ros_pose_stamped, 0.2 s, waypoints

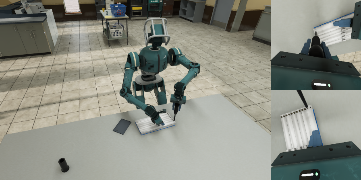R 566 -113 50, 1 58 -81, 100 0 1, 0. L 550 -4 167, 0 0 -100, -50 -87 0, 35. Base. Camera 1366 -572 999, -79 23 -57, 28 96 0
right_pose: {position: {x: 0.5665, y: -0.1128, z: 0.0497}, orientation: {x: -0.672, y: -0.674, z: -0.219, w: 0.214}}
right_gripper: {position: 0.0000}
left_pose: {position: {x: 0.5500, y: -0.0042, z: 0.1671}, orientation: {x: -0.966, y: 0.257, z: 0.000, w: 0.002}}
left_gripper: {position: 0.0346}
base: {forward: 0.0000, left: 0.0000, turn_left: 0.000}

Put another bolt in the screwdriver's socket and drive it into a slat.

right_pose: {position: {x: 0.5664, y: -0.1128, z: 0.0498}, orientation: {x: -0.672, y: -0.674, z: -0.219, w: 0.215}}
left_pose: {position: {x: 0.5500, y: -0.0042, z: 0.1661}, orientation: {x: -0.966, y: 0.257, z: 0.000, w: 0.002}}
left_gripper: {position: 0.0000}
base: {forward: -0.0001, left: -0.0002, turn_left: 0.000}
